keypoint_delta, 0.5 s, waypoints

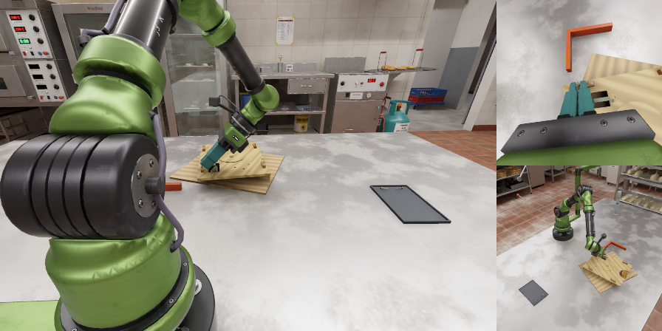R -113 251 557, -69 71 -11, -13 3 99, 6. Camera 314, -1 43 90, 100 1 0

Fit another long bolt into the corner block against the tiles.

R500502500500501505502501496
